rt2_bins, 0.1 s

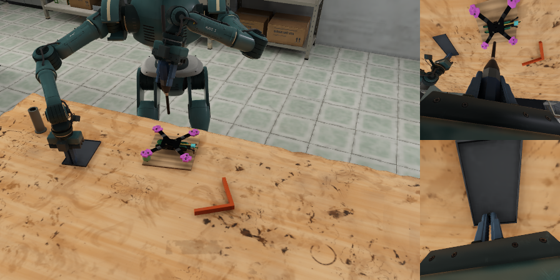R 535 -344 15, 0 0 -100, 5 100 0, 6. L 494 20 320, 35 -25 -90, 58 81 0, 34. Base. Camera 1518 139 905, -77 3 -63, 3 100 0

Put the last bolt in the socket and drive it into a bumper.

0 127 128 128 128 128 128 255 128 128 128 128 128 128 255 128 128 128
